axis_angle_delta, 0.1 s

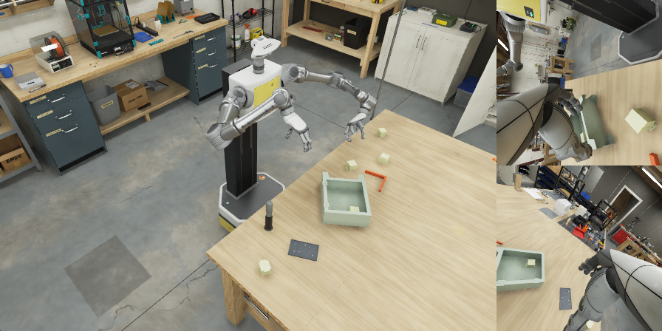R 576 -276 521, 0 0 -100, 100 0 0, 104, tips 9 -10 133, 25 112 135, 7 113 135, -11 113 131. L 595 291 229, 57 -33 -75, 55 84 4, 65, tips 12 -10 134, 26 -92 136, 7 -91 136, -11 -43 71. Base. Camera 1325 -1341 1554, -53 51 -68, 71 71 -1

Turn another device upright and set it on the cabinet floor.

right position: 0.0 0.0 0.0; rotation: 0.95 0.31 0.09 0.1
left position: 0.4 -0.7 -4.3; rotation: 0.70 0.70 0.11 13.6; thumb: 0.0 0.0 0.0; middle: 0.0 0.0 0.0; ring: 0.0 0.0 0.0
base: 0.0 0.0 0.0
